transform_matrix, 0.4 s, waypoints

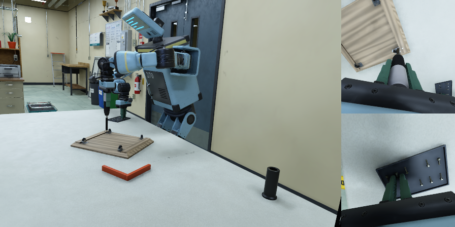R 277 -111 16, 0 0 -100, 92 39 0, 9. L 523 242 181, -1 0 -100, 0 -100 0, 31. Base. Camera 966 1506 419, -55 -81 -20, -83 55 6
right matrix: -0.389 0.921 0.000 0.277 0.921 0.389 0.004 -0.111 0.003 0.001 -1.000 0.016; gripper: 0.009
left matrix: 1.000 0.001 -0.009 0.523 0.001 -1.000 0.004 0.242 -0.009 -0.004 -1.000 0.181; gripper: 0.031
base: 0.000 0.000 0.000

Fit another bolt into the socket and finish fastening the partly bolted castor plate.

right matrix: -0.389 0.921 0.000 0.277 0.921 0.389 0.004 -0.112 0.004 0.002 -1.000 0.012; gripper: 0.010
left matrix: 1.000 0.001 -0.008 0.522 0.001 -1.000 0.007 0.241 -0.008 -0.007 -1.000 0.176; gripper: 0.000
